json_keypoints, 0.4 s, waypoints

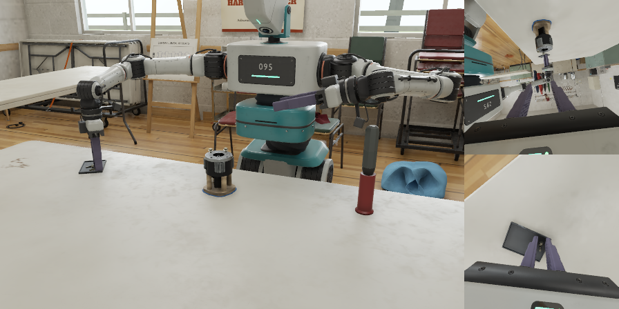R 465 -484 19, 0 0 -100, 63 78 0, 20. L 410 149 273, 0 -97 -26, 100 0 0, 50. Base. Camera 1467 507 515, -85 -41 -33, -43 90 -1
{"right": {"points": [464.2, -483.7, 139.3, 452.1, -499.3, 19.2, 477.4, -467.9, 19.3]}, "left": {"points": [410.4, 264.5, 304.5, 445.5, 148.7, 273.2, 375.4, 148.6, 273.3]}, "base": [0.0, 0.0, 0.000]}

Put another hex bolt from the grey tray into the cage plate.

{"right": {"points": [465.2, -485.3, 139.2, 453.1, -500.9, 19.1, 478.5, -469.5, 19.3]}, "left": {"points": [410.3, 264.6, 304.3, 445.4, 148.7, 273.2, 375.4, 148.7, 273.2]}}
